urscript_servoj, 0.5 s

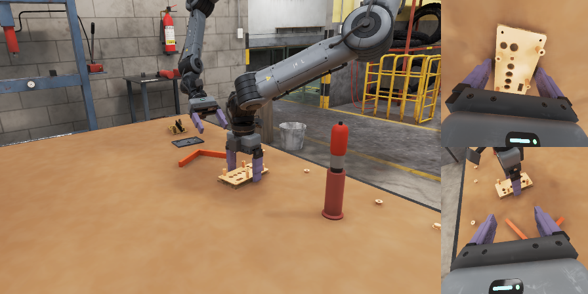R joints 43 55 -106 86 -7 29 -152, 329 -186 113, 5 82 -57, 100 -6 0, 80. L joints 23 8 -63 64 -50 -57 117, 341 14 18, 0 0 -100, -20 98 0, 93. Torso joints 616. Base. Camera 819 714 400, -47 -82 -33, -86 51 -4
servoj([0.7551, 0.9597, -1.8484, 1.5004, -0.1305, 0.4988, -2.6495]) # right
rq_move(38) # right
servoj([0.4078, 0.1457, -1.1034, 1.1154, -0.8745, -1.0003, 2.0479]) # left
rq_move(4) # left
set_torso([0.616])
set_base([0.000, 0.000, 0.0000])

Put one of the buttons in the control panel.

servoj([0.7540, 0.9594, -1.8484, 1.5011, -0.1296, 0.4980, -2.6493]) # right
servoj([0.3248, 0.2006, -0.9607, 1.3576, -1.1415, -1.1482, 2.2096]) # left
rq_move(113) # left
set_base([0.000, 0.000, 0.0002])
